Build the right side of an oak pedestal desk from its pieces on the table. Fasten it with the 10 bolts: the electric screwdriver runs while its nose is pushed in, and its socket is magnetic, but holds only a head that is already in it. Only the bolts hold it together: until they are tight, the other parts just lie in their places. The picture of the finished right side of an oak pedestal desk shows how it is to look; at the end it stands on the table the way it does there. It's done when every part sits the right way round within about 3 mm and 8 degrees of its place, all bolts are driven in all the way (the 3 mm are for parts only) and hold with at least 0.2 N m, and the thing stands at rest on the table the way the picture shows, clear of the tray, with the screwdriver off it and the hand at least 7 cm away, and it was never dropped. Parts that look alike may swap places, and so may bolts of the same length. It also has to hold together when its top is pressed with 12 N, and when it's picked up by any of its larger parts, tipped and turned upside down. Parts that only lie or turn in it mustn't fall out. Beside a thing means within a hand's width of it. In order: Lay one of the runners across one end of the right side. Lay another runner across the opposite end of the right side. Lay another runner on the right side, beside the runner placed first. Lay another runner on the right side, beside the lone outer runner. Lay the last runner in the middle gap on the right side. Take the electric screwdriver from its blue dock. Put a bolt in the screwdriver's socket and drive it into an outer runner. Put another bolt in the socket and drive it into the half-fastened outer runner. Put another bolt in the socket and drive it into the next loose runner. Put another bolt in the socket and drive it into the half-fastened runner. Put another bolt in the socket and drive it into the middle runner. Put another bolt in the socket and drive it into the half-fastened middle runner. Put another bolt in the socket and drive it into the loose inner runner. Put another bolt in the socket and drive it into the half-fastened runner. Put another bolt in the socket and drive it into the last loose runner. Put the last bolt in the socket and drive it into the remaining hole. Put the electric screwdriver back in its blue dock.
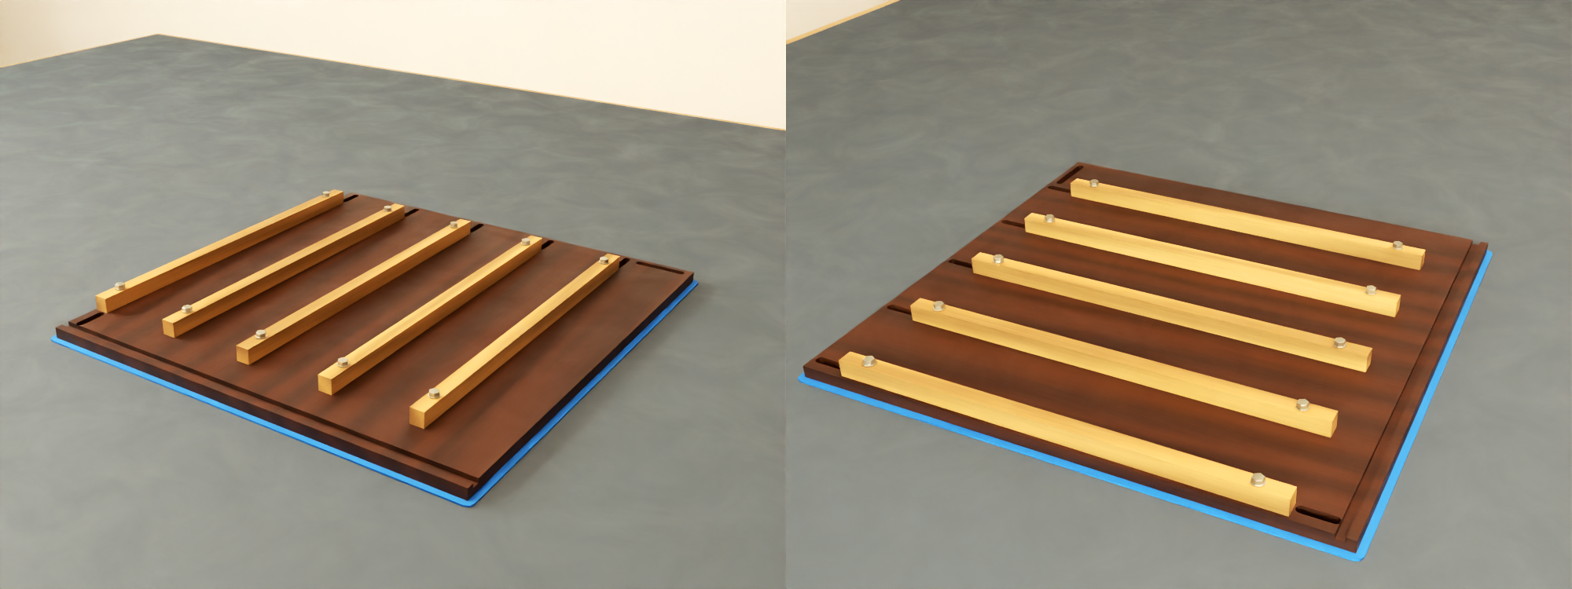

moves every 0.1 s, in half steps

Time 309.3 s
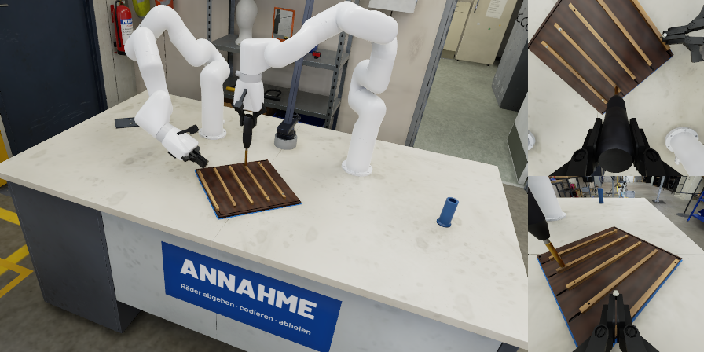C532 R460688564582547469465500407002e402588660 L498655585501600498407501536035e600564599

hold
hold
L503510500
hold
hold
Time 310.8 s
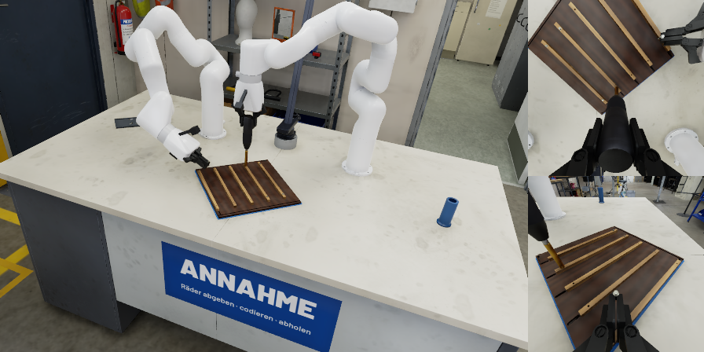C532 R461688564582548469464500407002e402588659 L498655585501600498406501535035e600564599

hold
hold
hold
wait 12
L502502501
L502490501
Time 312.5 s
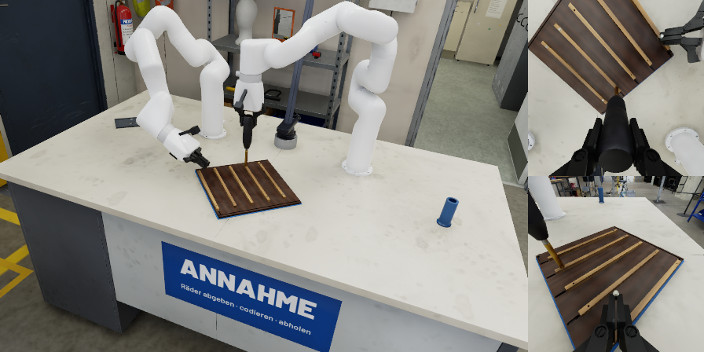C532 R461688564582548469464500407002e402588659 L498655585501600498407501536035e600564599

L502476501
L498464499
L488454493
L478462486500496500500
L464468474500494500500
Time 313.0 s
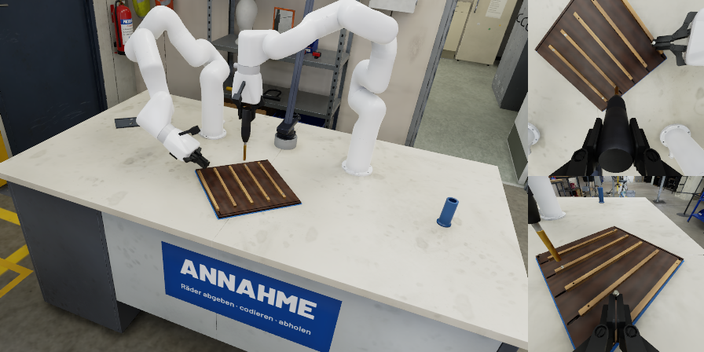C532 R461688564582548469464500407002e402588659 L495647583501600498406502534035e599564599

L444466461500492500500
L433466455500492500500
L431468456500490500500
L431468456500490500500
L429468452499490502500
